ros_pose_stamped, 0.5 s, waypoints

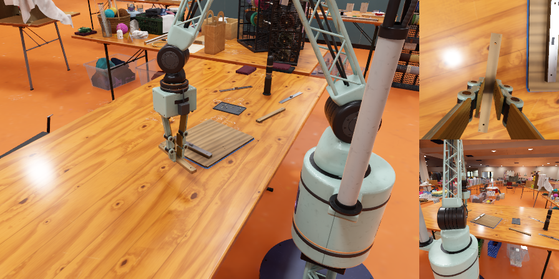R 542 216 102, 0 2 -100, -42 -91 -2, 20. Base. Camera -5 1043 728, 39 -77 -50, -89 -46 1
pose: {position: {x: 0.5422, y: 0.2165, z: 0.1019}, orientation: {x: -0.976, y: 0.217, z: 0.001, w: 0.012}}
gripper: {position: 0.0197}
base: {forward: 0.0000, left: 0.0000, turn_left: 0.000}

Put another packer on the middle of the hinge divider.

pose: {position: {x: 0.5593, y: 0.0202, z: 0.0980}, orientation: {x: -0.988, y: 0.153, z: -0.003, w: -0.002}}
gripper: {position: 0.0000}
base: {forward: 0.0000, left: 0.0001, turn_left: 0.000}
